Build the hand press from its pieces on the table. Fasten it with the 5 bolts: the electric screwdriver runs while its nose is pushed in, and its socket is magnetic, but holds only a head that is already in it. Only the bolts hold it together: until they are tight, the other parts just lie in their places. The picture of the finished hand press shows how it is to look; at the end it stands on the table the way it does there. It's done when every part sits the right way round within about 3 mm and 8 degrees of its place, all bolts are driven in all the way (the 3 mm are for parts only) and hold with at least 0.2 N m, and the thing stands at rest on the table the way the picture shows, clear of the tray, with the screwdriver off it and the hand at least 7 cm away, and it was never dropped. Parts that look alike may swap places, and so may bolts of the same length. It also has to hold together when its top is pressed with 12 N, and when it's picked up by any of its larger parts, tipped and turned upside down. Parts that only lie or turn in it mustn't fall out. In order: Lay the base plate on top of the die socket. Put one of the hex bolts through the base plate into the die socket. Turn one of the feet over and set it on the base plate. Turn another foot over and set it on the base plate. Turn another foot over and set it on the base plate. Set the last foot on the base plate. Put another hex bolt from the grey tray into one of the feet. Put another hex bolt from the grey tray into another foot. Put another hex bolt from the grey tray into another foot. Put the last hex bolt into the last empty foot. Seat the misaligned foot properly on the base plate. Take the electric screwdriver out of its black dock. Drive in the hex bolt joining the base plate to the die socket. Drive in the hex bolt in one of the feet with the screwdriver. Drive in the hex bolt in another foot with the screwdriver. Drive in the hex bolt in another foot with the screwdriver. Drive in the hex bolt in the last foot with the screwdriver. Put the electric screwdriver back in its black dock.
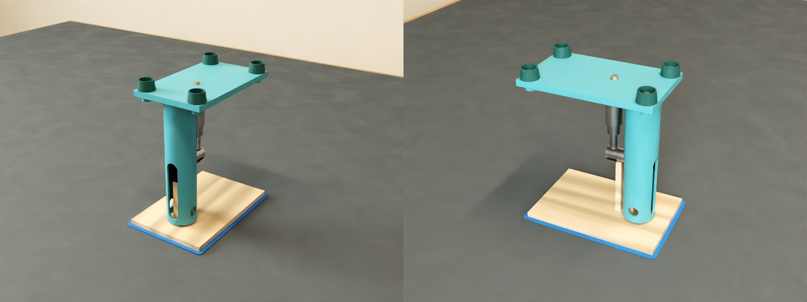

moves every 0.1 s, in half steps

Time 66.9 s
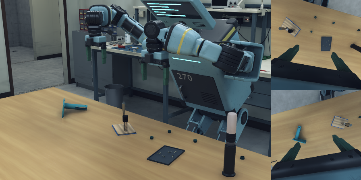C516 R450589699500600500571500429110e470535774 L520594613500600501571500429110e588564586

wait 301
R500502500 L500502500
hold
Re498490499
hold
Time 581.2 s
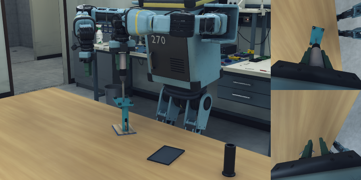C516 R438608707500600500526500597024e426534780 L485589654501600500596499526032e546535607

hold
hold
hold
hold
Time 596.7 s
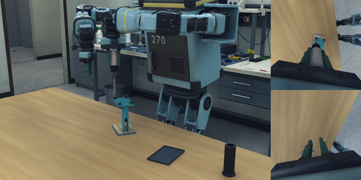C516 R438609707500600500526500597024e426534780 L474587668500600500597500526032e533535619

L500500500
hold
L500498500
hold
L498498499
L497498500
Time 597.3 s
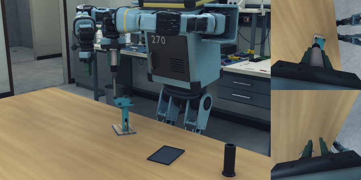C516 R438609707500600500526500597024e426534780 L474587667501600499597499526032e533535619

L497498500
hold
L498498499
hold
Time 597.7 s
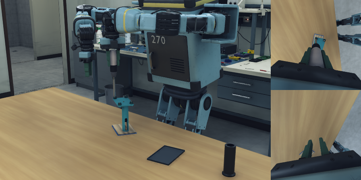C516 R438608707500600500526500597024e426534780 L473587667501600499597499526032e533535619

hold
hold
L497500500500510500500
L497500500500524500500
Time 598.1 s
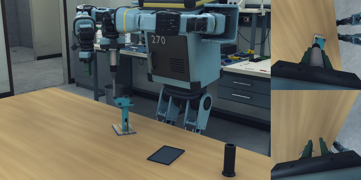C516 R438608707500600500526500597024e426534780 L473587667501600500597499523032e533535620

L500500500499534502500e501496498
L500498500499538502500
L500498500500536500500
L500498500501536498500
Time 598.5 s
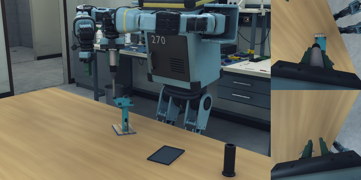C516 R438608707500600500526500597024e426534780 L473587667500600499600500497032e533535619

L500500500500536500500
L500500500500538500500
L500500500500538500500
L500500500500536500500
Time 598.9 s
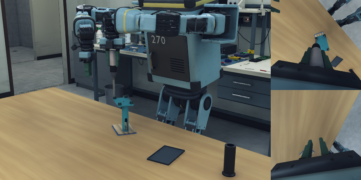C516 R438608707500600500526500597024e426534780 L473588667500600499595500469032e533535619

L502498501500516500500
L502498501500488500500e501492498
L503498500500468500500
L503498500500462500500
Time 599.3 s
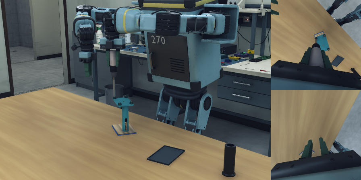C516 R438609707500600500526500597024e426534780 L473588668500600499595500469032e533535619

L503498500500462500500
L502498501500464500500
L502498501500464500500
L503498500500462500500
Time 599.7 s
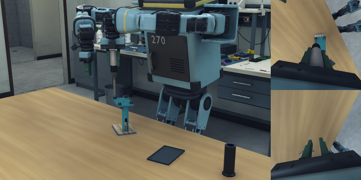C516 R438608707500600500526500597024e426534781 L474588668501600499600499500032e533535619

L503498500500462500500
L500498500500464500500e501494498
L500498500500474500500
L499498502
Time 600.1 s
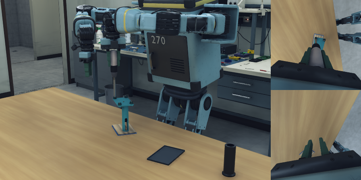C516 R438609707500600500526500597024e426535780 L474588667501600499597499525032e533534619

hold
L500498500502500501500
hold
L500500500500500500500
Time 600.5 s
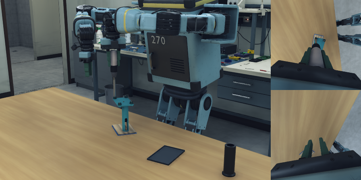C516 R438608707500600500526500597024e426534781 L474588668500600500597500526032e533534619

hold
L500502500
hold
hold
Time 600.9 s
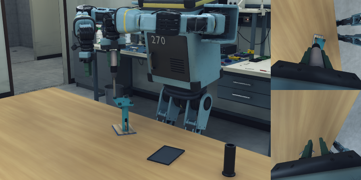C516 R438608707500600500526500597024e426534781 L474588668501600500597499526032e533535619

hold
hold
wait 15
L500504500
L500510500
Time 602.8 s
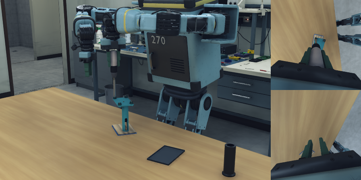C516 R438608707500600500526500597024e426534781 L474588668501600500597500526032e533535619

hold
L500508500
hold
hold
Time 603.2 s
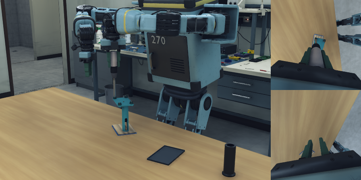C516 R438609707500600500526500597024e426534780 L474589668501600500597499526032e533535619

hold
hold
L500508500
hold
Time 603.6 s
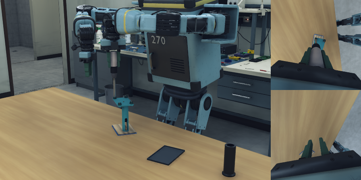C516 R438609707500600500526500597024e426535780 L474589668501600500597500526032e533535619

hold
hold
L500508500
hold
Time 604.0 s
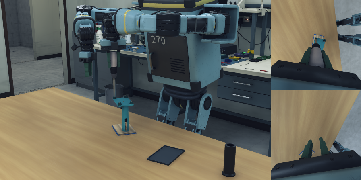C516 R438608707500600500526500597024e426535780 L474589668501600500597500526032e533535619

hold
hold
hold
L501508498
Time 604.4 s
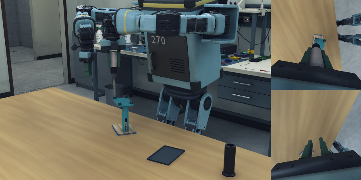C516 R438608707500600500526500597024e426535781 L474589668501600500597500526032e533535619

hold
hold
hold
L500508500
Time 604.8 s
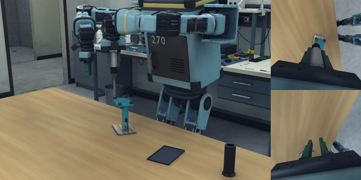C516 R438608707500600500526500597024e426534781 L474589668500600500597500526032e533535619

hold
hold
hold
L498508499
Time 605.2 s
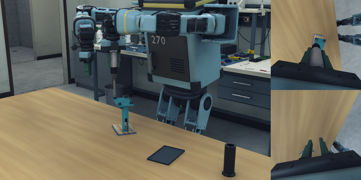C516 R438608707500600500526500597024e426534781 L474589668500600500597500526032e533535619

hold
L500508500
hold
hold
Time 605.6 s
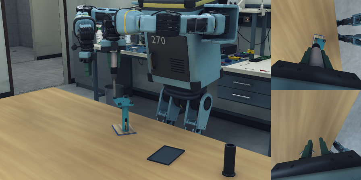C516 R438608707500600500526500597024e426534781 L474590668501600500597500526032e533536619

hold
L501508498
hold
hold
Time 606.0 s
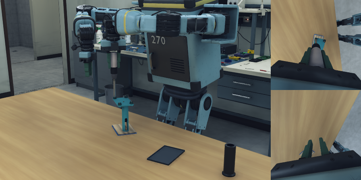C516 R438608707500600500526500597024e426534781 L474590668500600500597500526032e533536619

L498508499
hold
L500508500
hold
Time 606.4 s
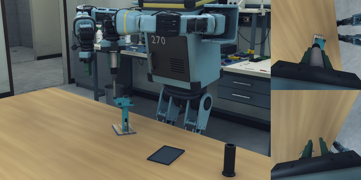C516 R438608707500600500526500597024e426534781 L474590668501600500597500526032e533536619

hold
hold
hold
hold
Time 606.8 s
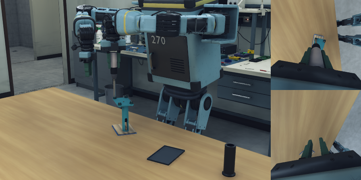C516 R438608707500600500526500597024e426534781 L474590668501600500596500527032e533536619

L500508500
hold
hold
hold
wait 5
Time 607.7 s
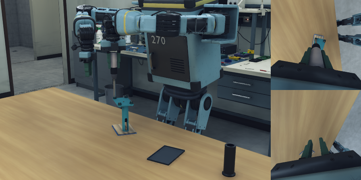C516 R438608707500600500526500597024e426534781 L474590668500600500597500526032e533536619

hold
hold
hold
hold
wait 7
